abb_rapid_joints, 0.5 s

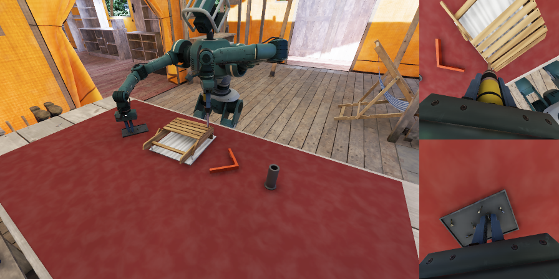R joints 74 28 -84 62 -102 82 -15, 578 -208 15, 0 0 -100, 76 -65 0, 10. L joints 123 55 -114 114 -72 87 9, 407 241 224, 1 0 -100, -71 -70 0, 34. Torso joints 330. Base. Camera 1087 734 598, -67 -48 -57, -57 82 -2
T_ROB_R: MoveAbsJ [73.8,28.0,-83.7,62.2,-102.2,82.1,-15.0], vmax, fine, tool0;
T_ROB_R: g_MoveTo 10.0;
T_ROB_L: MoveAbsJ [123.0,55.4,-113.5,114.0,-71.9,86.8,8.9], vmax, fine, tool0;
T_ROB_L: g_MoveTo 34.2;
Set_torso [329.9];
Set_base [0.0,0.0,0.0];

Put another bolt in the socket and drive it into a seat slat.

T_ROB_R: MoveAbsJ [73.7,28.0,-83.7,62.1,-102.3,82.0,-15.0], vmax, fine, tool0;
T_ROB_L: MoveAbsJ [123.0,55.7,-113.4,113.9,-71.9,87.0,8.5], vmax, fine, tool0;
T_ROB_L: g_MoveTo 0.0;
